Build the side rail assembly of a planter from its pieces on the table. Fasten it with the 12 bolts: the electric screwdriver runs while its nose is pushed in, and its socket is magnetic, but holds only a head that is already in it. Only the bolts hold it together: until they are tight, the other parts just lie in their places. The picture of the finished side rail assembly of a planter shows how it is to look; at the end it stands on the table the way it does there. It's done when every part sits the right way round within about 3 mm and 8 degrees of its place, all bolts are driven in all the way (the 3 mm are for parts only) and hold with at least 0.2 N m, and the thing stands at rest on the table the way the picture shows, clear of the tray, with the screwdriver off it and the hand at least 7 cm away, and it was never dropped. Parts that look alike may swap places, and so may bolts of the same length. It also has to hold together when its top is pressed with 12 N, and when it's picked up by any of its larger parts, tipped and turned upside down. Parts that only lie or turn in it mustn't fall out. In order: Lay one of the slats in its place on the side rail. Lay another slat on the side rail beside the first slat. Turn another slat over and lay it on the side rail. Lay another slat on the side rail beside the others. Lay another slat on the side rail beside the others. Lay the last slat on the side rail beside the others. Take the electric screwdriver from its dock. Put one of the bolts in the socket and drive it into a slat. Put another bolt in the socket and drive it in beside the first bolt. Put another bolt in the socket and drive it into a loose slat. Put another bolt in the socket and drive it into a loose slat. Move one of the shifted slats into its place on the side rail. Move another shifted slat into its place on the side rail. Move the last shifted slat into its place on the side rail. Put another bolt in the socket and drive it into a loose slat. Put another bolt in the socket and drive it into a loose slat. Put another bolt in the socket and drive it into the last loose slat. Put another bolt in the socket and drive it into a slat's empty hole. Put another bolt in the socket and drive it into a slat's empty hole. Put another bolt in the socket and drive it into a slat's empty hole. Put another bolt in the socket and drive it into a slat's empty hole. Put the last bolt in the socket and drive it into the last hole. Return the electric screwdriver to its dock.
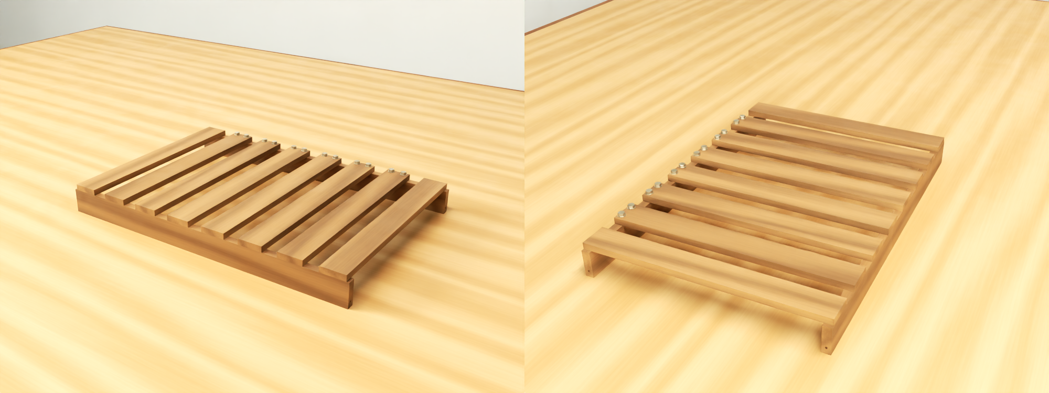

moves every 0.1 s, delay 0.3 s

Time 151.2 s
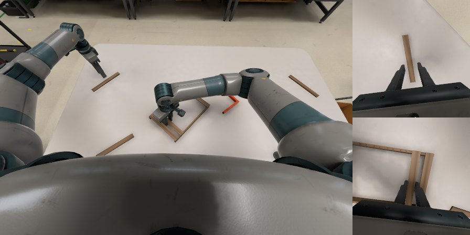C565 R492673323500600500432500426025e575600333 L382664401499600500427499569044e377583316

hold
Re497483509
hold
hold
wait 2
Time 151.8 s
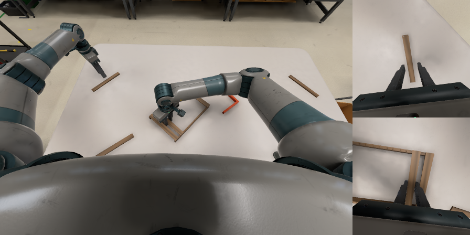C565 R492673324500600500432500426025e575600333 L382664401499600500427499569044e377583316

hold
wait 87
R501500499500500500504 L501500499
L502503498
L502508497
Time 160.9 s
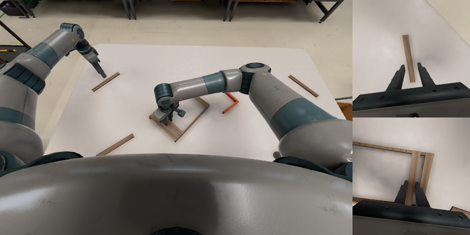C565 R492673323500600500432500426024e575596335 L382664401499600500427499569044e377583316

L503515496
L503522495
R500498499 L503528495
R500496499 L503528496
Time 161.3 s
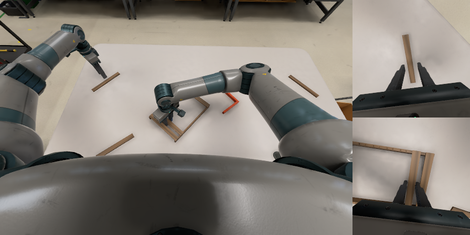C565 R492673323500600499432500426028e575596335 L382666400499600500427500568044e377584316

R500492499 L502523496500499500500
R501485499 L502515498
R501471498 L502508498
R501460497 L502504499501500500479
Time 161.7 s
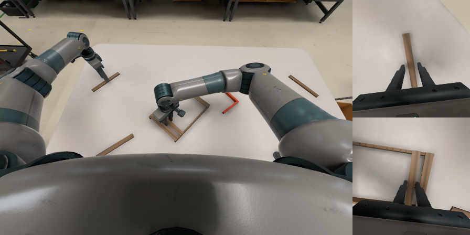C565 R492672323500600499432500426028e575596335 L383675399499600499427500568044e379588316

R501459497
R501467498 L501500499
R502481499
hold
